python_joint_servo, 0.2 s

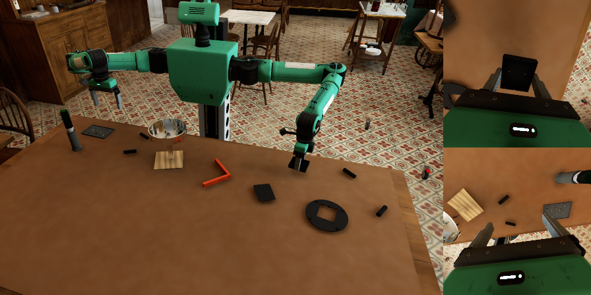R joints 95 62 -73 118 -78 108 -121, 476 -304 254, 0 0 -100, 0 -100 0, 110. L joints 67 97 -77 113 88 -80 -85, 402 563 62, 0 1 -100, -98 22 0, 65. Torso joints 523. Base. Camera 1453 521 864, -78 -23 -59, -29 96 0
right.servo_j([1.650, 1.078, -1.266, 2.062, -1.354, 1.880, -2.118])
right.gripper.move(0.110)
left.servo_j([1.164, 1.691, -1.342, 1.980, 1.543, -1.390, -1.487])
left.gripper.move(0.065)
torso.move(0.523)
base.move(0.000, 0.000, 0.000)

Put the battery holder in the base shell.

right.servo_j([1.650, 1.078, -1.266, 2.061, -1.355, 1.880, -2.119])
left.servo_j([1.194, 1.649, -1.277, 2.055, 1.557, -1.485, -1.332])
left.gripper.move(0.055)
